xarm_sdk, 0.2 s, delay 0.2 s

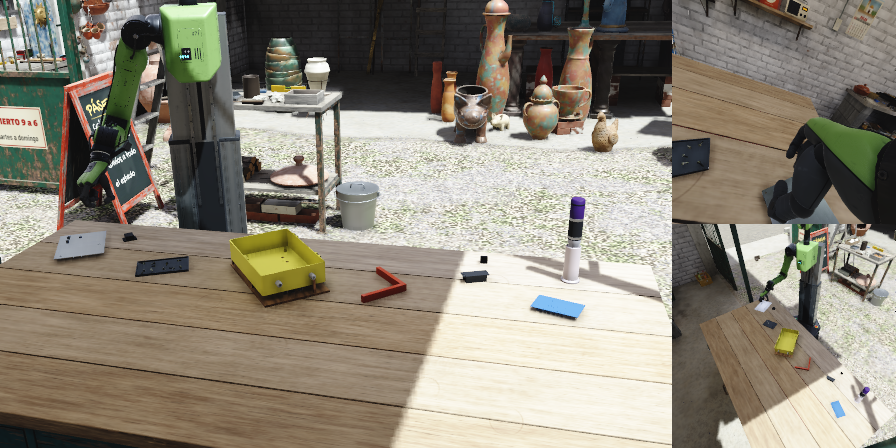R 477 -287 906, 21 15 -97, 79 -61 7, 21, tips 17 21 106, 17 72 108, 6 43 74, -10 40 66. Base. Camera 2491 176 1590, -92 11 -37, 13 99 -3
arm.set_servo_cartesian([477.0, -287.4, 905.6, 175.8, -14.3, 53.2])
arm.set_gripper_position(189)
arm.move_thumb(16.9, 21.5, 106.2)
arm.move_index(16.7, 72.4, 107.6)
arm.move_middle(6.4, 43.3, 73.9)
arm.move_ring(-9.9, 40.1, 66.3)
base.move(0.0, 0.0, 0.0)

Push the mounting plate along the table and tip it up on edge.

arm.set_servo_cartesian([486.5, -313.4, 899.9, 178.7, 0.4, 61.8])
arm.set_gripper_position(188)
arm.move_thumb(16.4, 21.7, 106.6)
arm.move_index(16.7, 72.5, 107.6)
arm.move_middle(6.4, 43.4, 73.6)
arm.move_ring(-9.9, 40.1, 66.4)
